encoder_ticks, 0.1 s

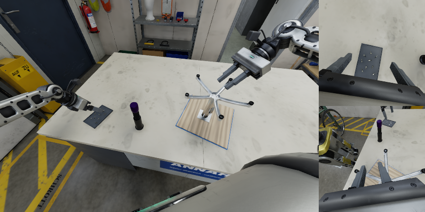R joints 38 87 -38 93 -48 86 -86, 370 -368 302, 1 71 -71, 100 -1 0, 34. L joints 71 33 -94 56 -80 44 -31, 614 200 92, 32 -35 -88, -74 -67 0, 110. Torso joints 471. Base. Head -18 50. Camera 113 -24 580, 61 -20 -77, -31 -95 0
2480,3036,1613,3103,1506,3029,1064,34,2855,2427,981,2691,1134,2550,1692,110,471,0,0,2048,1844,2617

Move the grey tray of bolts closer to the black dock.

2480,3036,1613,3103,1506,3029,1064,34,2842,2414,985,2668,1138,2542,1676,110,472,0,0,2048,1844,2617
